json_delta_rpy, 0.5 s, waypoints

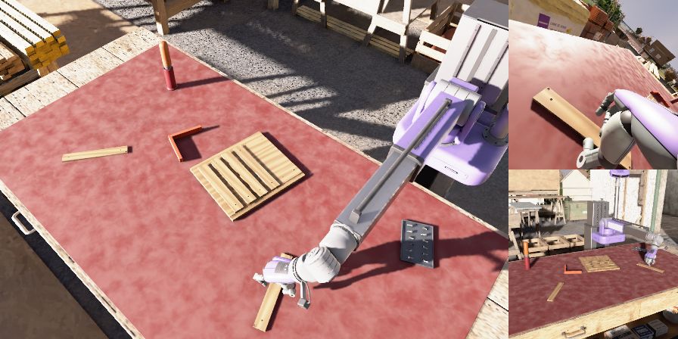R 864 -94 22, -1 3 -100, 32 -95 -3, 24, tips 16 18 106, 16 78 106, 7 36 87, -9 31 78, -18 32 70. Base. Camera 1235 149 1092, -48 -41 -77, -65 76 0

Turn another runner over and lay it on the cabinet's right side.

{"arm": {"position": {"x": -1.5, "y": 0.3, "z": -25.4}, "rotation": {"roll": 0.1, "pitch": -0.1, "yaw": 0.0}, "thumb": {"thumb_x": -0.7, "thumb_y": -0.1, "thumb_z": 0.0}, "index": {"index_x": 0.1, "index_y": -0.1, "index_z": -0.1}, "middle": {"middle_x": 0.0, "middle_y": 0.0, "middle_z": 0.1}, "ring": {"ring_x": 0.0, "ring_y": -0.1, "ring_z": -0.2}, "little": {"little_x": 0.8, "little_y": -0.3, "little_z": -0.4}}, "base": {"forward": 0.0, "left": 0.3, "turn_left": 0.0}}
